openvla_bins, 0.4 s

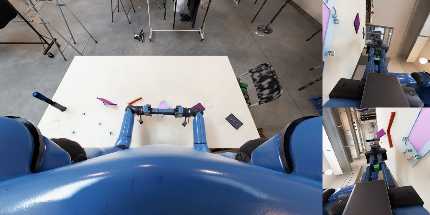R 26 31 755, -100 -3 9, 7 39 92, 31. L 1 29 760, 100 4 -9, -6 -39 -92, 16. Base. Head 0 63. Camera 822, 0 -45 -89

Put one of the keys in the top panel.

145 130 127 128 128 132 73 126 128 128 128 126 131 1 128 128 128 128 128
